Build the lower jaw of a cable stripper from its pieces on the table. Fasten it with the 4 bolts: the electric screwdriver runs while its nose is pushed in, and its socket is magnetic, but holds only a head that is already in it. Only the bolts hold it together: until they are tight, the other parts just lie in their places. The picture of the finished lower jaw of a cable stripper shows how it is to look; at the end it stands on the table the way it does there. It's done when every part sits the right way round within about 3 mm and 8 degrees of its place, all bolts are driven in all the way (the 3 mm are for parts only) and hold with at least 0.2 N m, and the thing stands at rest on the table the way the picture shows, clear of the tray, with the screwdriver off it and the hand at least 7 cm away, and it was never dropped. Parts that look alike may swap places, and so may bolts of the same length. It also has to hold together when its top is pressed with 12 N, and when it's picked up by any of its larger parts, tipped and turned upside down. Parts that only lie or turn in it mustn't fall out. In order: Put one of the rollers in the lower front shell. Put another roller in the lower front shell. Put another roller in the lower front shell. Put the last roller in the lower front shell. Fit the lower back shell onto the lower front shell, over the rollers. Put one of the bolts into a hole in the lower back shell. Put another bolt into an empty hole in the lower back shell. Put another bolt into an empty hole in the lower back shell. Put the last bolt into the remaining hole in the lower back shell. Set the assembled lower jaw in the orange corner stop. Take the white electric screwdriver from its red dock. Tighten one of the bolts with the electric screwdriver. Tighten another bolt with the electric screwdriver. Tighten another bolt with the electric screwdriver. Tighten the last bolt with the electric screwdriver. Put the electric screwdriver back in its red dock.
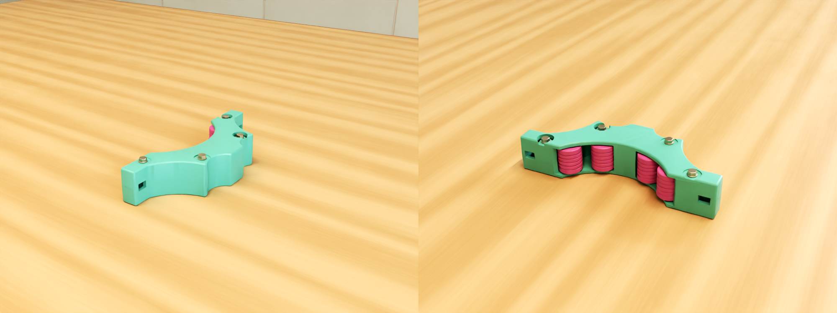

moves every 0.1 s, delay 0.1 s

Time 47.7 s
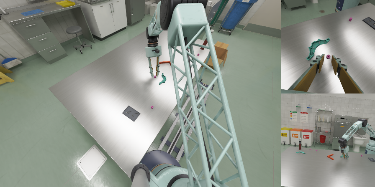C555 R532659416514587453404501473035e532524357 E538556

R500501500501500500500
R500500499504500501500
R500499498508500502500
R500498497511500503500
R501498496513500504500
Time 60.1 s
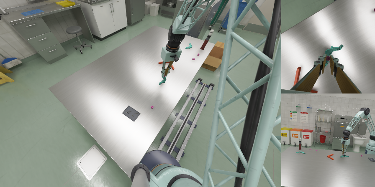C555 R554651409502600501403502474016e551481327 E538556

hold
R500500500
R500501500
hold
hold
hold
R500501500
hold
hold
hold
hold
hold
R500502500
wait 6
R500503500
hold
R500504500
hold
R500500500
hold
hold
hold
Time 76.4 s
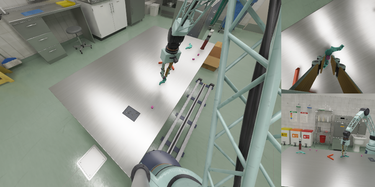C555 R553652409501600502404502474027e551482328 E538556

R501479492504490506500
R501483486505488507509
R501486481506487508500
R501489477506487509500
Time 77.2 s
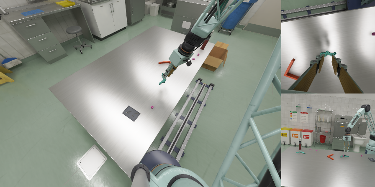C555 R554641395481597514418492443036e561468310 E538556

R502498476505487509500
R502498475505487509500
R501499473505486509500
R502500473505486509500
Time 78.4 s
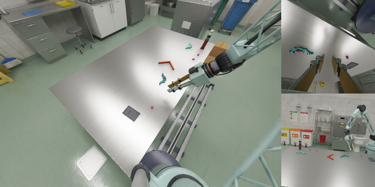C555 R556640359438577512474494404036e587468303 E538556

R502503475504486508500
R502504477503487508500
R502505481503489507500
R501506486502491505500
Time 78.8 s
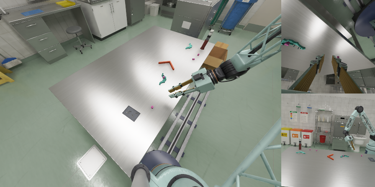C555 R557642349428569505494500400036e596473306 E538556

R500506491501493504500
R500506495500495503500
R501504498
hold
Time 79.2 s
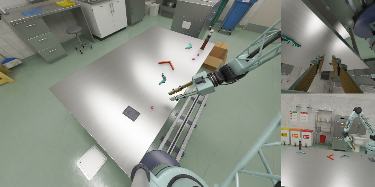C555 R557644345424565499502502400036e601478310 E538556

hold
hold
hold
B497500504
B489500516
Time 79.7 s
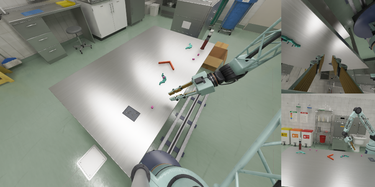C555 R557644345424565499503502400036e601479310 E538556

B477500533
B466501549
B458502561
B454503566
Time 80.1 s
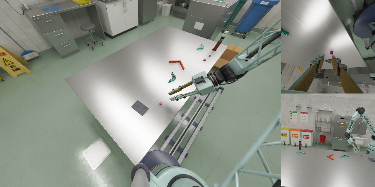C555 R557644345424565499503501400036e605479311 E538556

B455506566
B459509561
B466508551
B476506536
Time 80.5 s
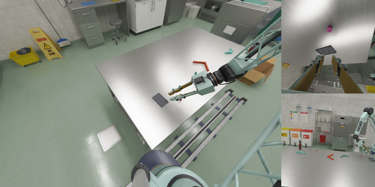C555 R557644345424565498503501400036e605478310 E538556

B489504519
hold
hold
hold
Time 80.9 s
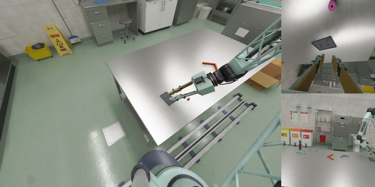C555 R557644345424565499503501400036e600478310 E538556

hold
hold
hold
hold
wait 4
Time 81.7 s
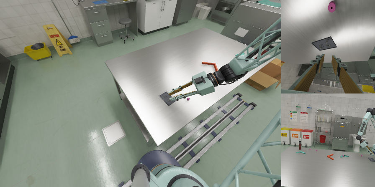C555 R557644345424565499503502400036e601479310 E538556

hold
R500503500
R501508500
R501512500
R501514500
R501513500
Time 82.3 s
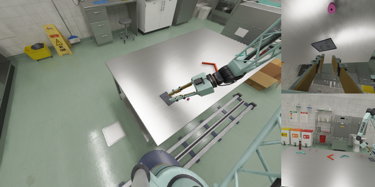C555 R557647345424565499503502400036e602481312 E538556

R501510500
R500506500
hold
hold
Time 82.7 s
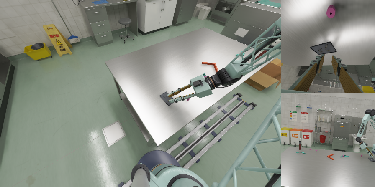C555 R558651345424565499503502400036e604484315 E538556

hold
hold
hold
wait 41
R501497500
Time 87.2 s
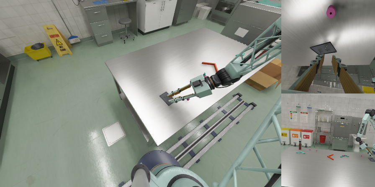C555 R557651345424565499503502400036e604484315 E538556

R502492500500500499500
R507487500500500497500
R514485501501500495500
R524486503501500494500
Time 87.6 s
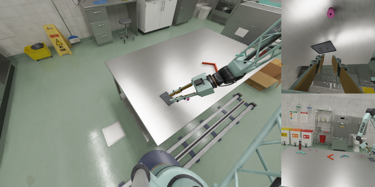C555 R559648345425566499503502400036e603481312 E538556

R533490504500500493500
R540494505499500492500
R545498505500500491500
R548501505500499490500
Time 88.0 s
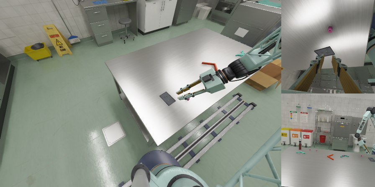C555 R575643347433574500502502400036e603475304 E538556

R548505505500499490500
R544510505500500490500
R537518504500500490500
R526523503500500491500
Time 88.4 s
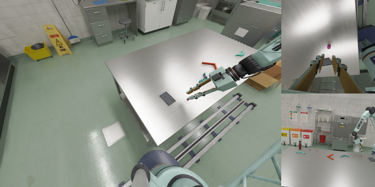C555 R595646349443582501502502400036e608474301 E538556

R514526502500500493500
R505523501500500494500
R501518501
R500510500
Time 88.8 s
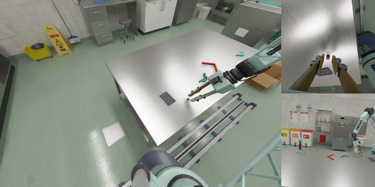C555 R600656350449586500503502400036e611479304 E538556

R500505500
hold
hold
R500500500500500500464
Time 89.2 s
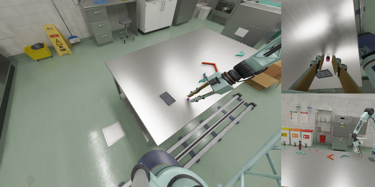C555 R600658350450587500503502400036e611480306 E538556

hold
hold
hold
hold
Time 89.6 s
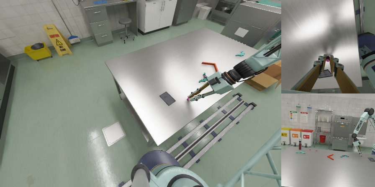C555 R600658350450587500503502400017e611480306 E538556

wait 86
R500499500
R500493500500500499500
R500487500500501497500
R500484499500502494500
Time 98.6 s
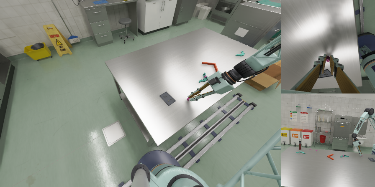C555 R600657350450587500503502400016e610479305 E538556

R501484500500503490500
R502483502500504486500
R502481505499505484500
R504481509498505482500
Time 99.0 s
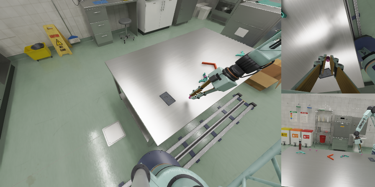C555 R601650350462593503498503400016e601469298 E538556

R505483513498505482500
R506486516498505482500
R507489518498505482500
R507492518498505483500
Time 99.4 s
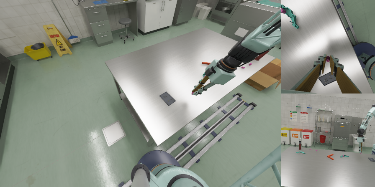C555 R603642355486599503490502400017e586461293 E538556

R507495518498505484500
R507496519498505484500
R507498520497505483500
R508499521496505482500
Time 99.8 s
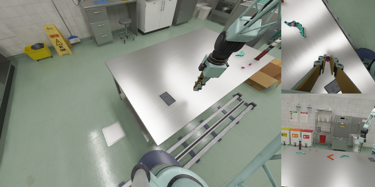C555 R606639363508600500483502401017e576461297 E538556

R510500522496505481500
R510500522496505481500
R510502522496505480500
R509504522495506480500
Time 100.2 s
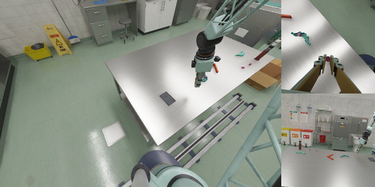C555 R609639370528596494476501403017e568466307 E538556

R509507522495506480500
R509510521494505480500
R508513519494505480500
R506516515493505480500
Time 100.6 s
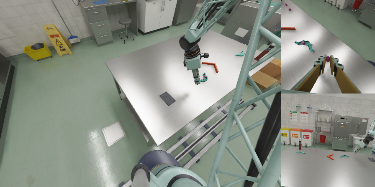C555 R613641380552583482467500406016e560479324 E538556

R505519511493504481500
R504520508493504482500
R502519504494504484500
R501517502494503487500
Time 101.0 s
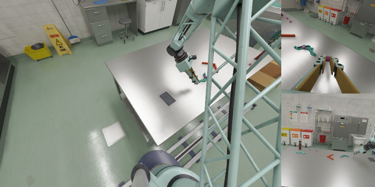C555 R616649385569566469459500409016e554499342 E538556

R500515500495502490500
R500512500497502493500
R501509500498501495500
R501506500
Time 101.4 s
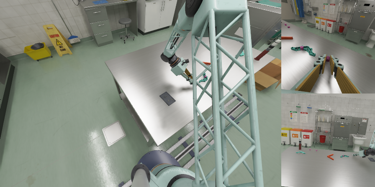C555 R616654386576553462455500411016e551514352 E538556

hold
hold
R499500500
hold
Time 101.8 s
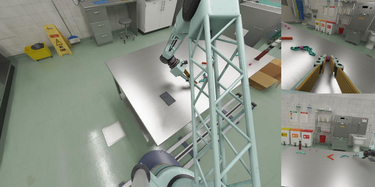C555 R616656386577550461454501411016e550517354 E538556

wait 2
R500501500
R500503500
R500504500
R500504500
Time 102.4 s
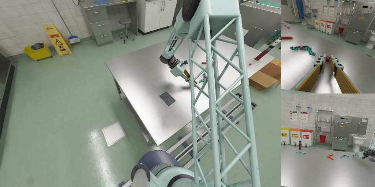C555 R616657386577551461454500411016e550517354 E538556

R500503500
R500503500
R500503500
R500503500
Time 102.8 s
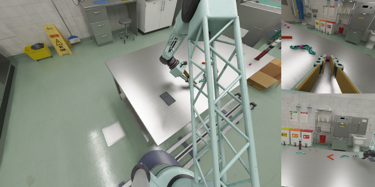C555 R616658386577550461454500411016e550518354 E538556

R500500500
hold
hold
hold
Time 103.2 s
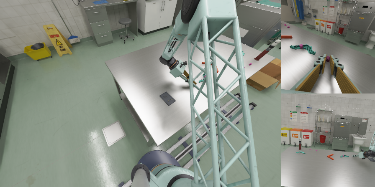C555 R616658386577550461454500411016e550518355 E538556

hold
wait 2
R500500500500500500519
hold
hold
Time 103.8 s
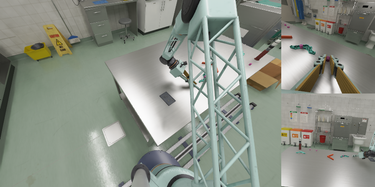C555 R616658386577550461454500411016e550518354 E538556

hold
hold
hold
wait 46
R500496500
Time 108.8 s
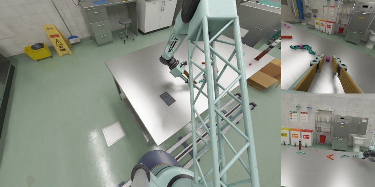C555 R616658386577550461454500411036e550518354 E538556

R500489500500500501500
R500487500502500504500
R500491500504500507500
R500493500506500511500
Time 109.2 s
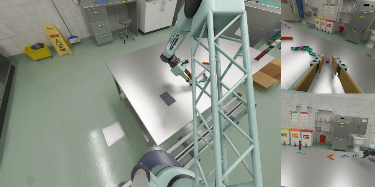C555 R616655386575554462455500411036e551514352 E538556

R500493500507500514500
R499491500508501516500
R498491502509501517500
R498490501510500518500
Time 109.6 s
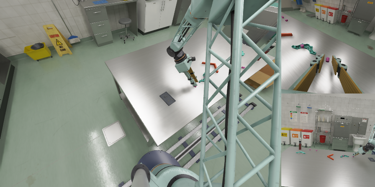C555 R615652386565568467455501411036e556501343 E538556

R497491502510500518500
R496492502509501518500
R496493502509501519500
R495493502510500519500
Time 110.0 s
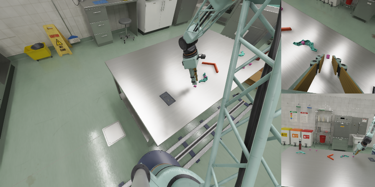C555 R614648387544587479454502411036e564487331 E538556

R494493503510500519500
R492495504509500519500
R492496503509501519500
R492497503510501518500
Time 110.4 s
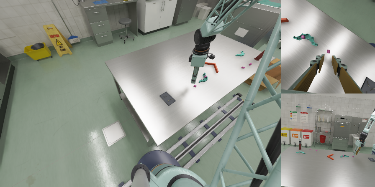C555 R611646388524597490454502411036e573478320 E538556

R492497503510500518500
R491499504509500519500
R492499504509500519500
R492501504509500518500
